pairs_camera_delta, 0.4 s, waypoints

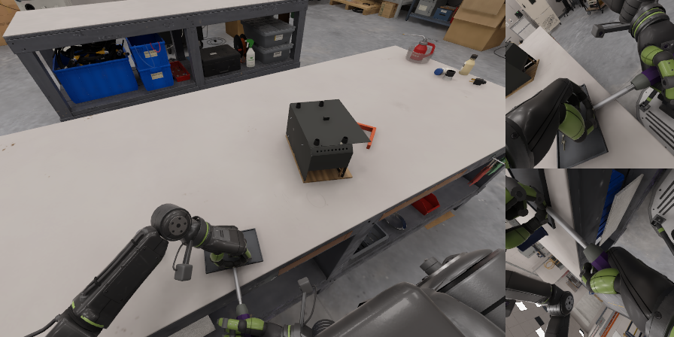R -74 333 473, -92 -20 -34, -40 48 78, 0, tips 35 64 103, 20 39 67, 6 37 67, -9 32 64, -23 34 64. L -48 247 603, 7 77 64, -98 18 -12, 0, tips 18 -39 105, 20 -52 107, 6 -45 62, -10 -43 56, -22 -42 51. Base. Head -26 46. Camera 607, 0 -69 -72

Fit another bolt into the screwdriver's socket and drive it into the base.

R: position x=+2 y=+1 z=-2 rotation rx=+0.2 ry=+0.0 rz=-0.1 thumb thumb_x=+0 thumb_y=+1 thumb_z=-1 index index_x=+1 index_y=+7 index_z=-10 middle middle_x=+0 middle_y=+9 middle_z=-10 ring ring_x=-2 ring_y=+10 ring_z=-13 little little_x=+0 little_y=+7 little_z=-20 | L: position x=+0 y=+3 z=+0 rotation rx=-0.1 ry=-0.4 rz=-0.2 thumb thumb_x=+1 thumb_y=-6 thumb_z=-3 index index_x=+1 index_y=+5 index_z=-2 middle middle_x=+0 middle_y=+0 middle_z=+0 ring ring_x=+0 ring_y=+1 ring_z=+0 little little_x=+0 little_y=+0 little_z=+0 | base forward=+0 left=+0 turn_left=+0.0 | head pan=+0.1 tilt=+0.0
